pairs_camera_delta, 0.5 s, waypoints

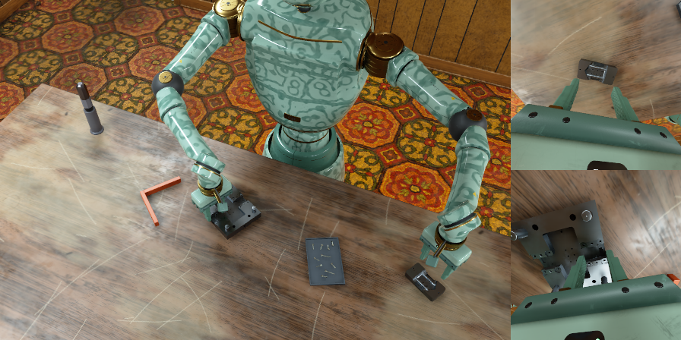R -121 126 1515, 2 64 77, -78 50 -39, 38. L 459 242 1302, 2 63 77, -59 -62 52, 60. Base. Camera 1279, -2 -63 -77

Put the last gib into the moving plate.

R: position x=+0 y=+3 z=+3 rotation rx=+0.0 ry=+0.1 rz=+0.0 grip=-10 | L: position x=+0 y=+0 z=+0 | base forward=+0 left=+0 turn_left=+0.0
